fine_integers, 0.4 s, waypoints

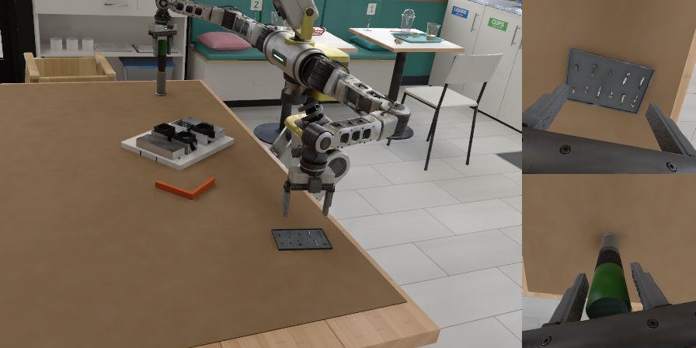R 365 -598 186, -1 1 -100, 94 34 0, 55. L 268 590 88, 0 0 -100, -98 19 0, 100. Base. Camera 946 1704 818, -39 -81 -44, -92 38 11
36508,-59824,18639,-17931,-25692,-3,5470,26805,58992,8758,20029,-24174,-19,10031,0,0,0

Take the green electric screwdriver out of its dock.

36423,-59775,16969,-17944,-25716,-28,5470,26805,58996,8758,20030,-24175,-20,10031,-7,0,0
